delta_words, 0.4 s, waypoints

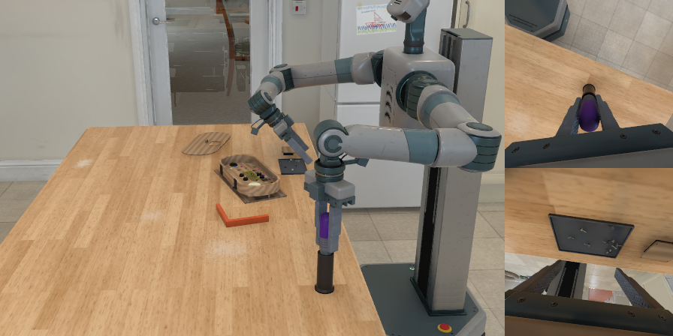R 191 753 2080, 66 76 0, -1 1 100, 128. L 169 677 1254, 0 100 0, 53 0 -85, 34. Base. Camera 1562, 0 36 93, 100 1 0

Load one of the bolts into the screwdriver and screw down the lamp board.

R down 1 away 5 ccw 6 L down 1 tipaway 0 close 34 B500500500
